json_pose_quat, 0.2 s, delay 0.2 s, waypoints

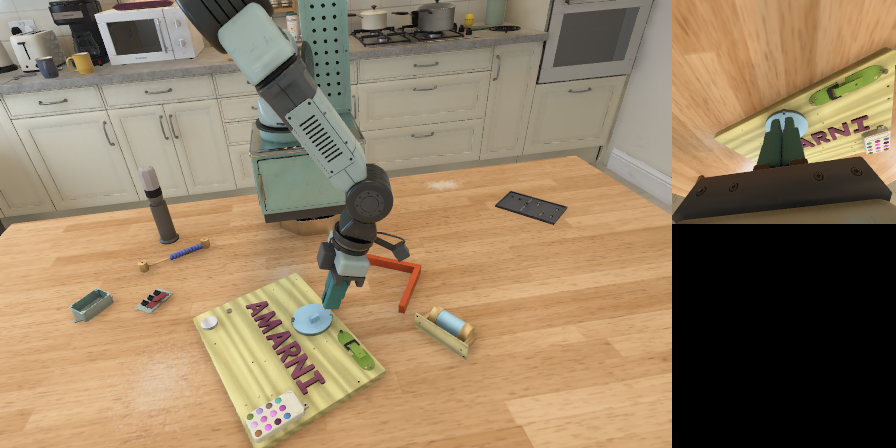R 394 1 59, -1 -32 -95, 100 7 -4, 6. Camera 945 -31 575, -84 8 -54, 13 99 -7
{"arm": {"position": [0.394, 0.001, 0.059], "rotation": [0.107, 0.670, 0.724, -0.125], "gripper": 0.006}}

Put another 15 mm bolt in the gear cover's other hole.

{"arm": {"position": [0.393, 0.005, 0.057], "rotation": [0.107, 0.670, 0.724, -0.124], "gripper": 0.000}}
